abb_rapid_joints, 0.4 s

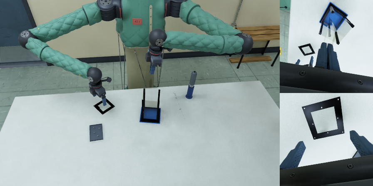R joints 70 69 -87 128 74 -82 -68, 572 -325 87, -1 0 -100, 79 61 0, 100. L joints 87 33 -76 119 -86 97 3, 624 -1 339, 1 -10 -99, 99 13 0, 2. Torso joints 668. Base. Camera 1534 -140 1114, -69 5 -72, 8 100 -1
T_ROB_R: MoveAbsJ [70.0,68.8,-87.2,127.9,74.5,-81.8,-67.7], vmax, fine, tool0;
T_ROB_R: g_MoveTo 100.2;
T_ROB_L: MoveAbsJ [87.0,32.9,-75.6,119.2,-86.4,96.6,3.4], vmax, fine, tool0;
T_ROB_L: g_MoveTo 1.8;
Set_torso [667.9];
Set_base [0.0,0.0,0.0];

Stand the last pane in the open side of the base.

T_ROB_L: MoveAbsJ [86.4,33.3,-75.9,119.5,-87.0,96.2,3.3], vmax, fine, tool0;
T_ROB_L: g_MoveTo 0.1;
